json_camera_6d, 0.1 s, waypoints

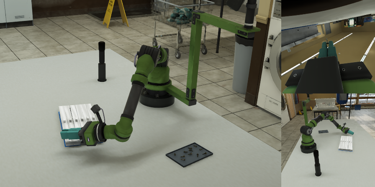R -272 147 1442, -96 7 26, -22 38 -90, 6. Camera 1538, 3 -92 -40
{"arm": {"position": [-0.272, 0.147, 1.442], "rotation": [0.162, 0.921, 0.353, -0.217, 0.383, -0.898], "gripper": 0.006}}

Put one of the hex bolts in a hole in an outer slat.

{"arm": {"position": [-0.271, 0.146, 1.450], "rotation": [0.168, 0.919, 0.357, -0.216, 0.388, -0.896], "gripper": 0.000}}
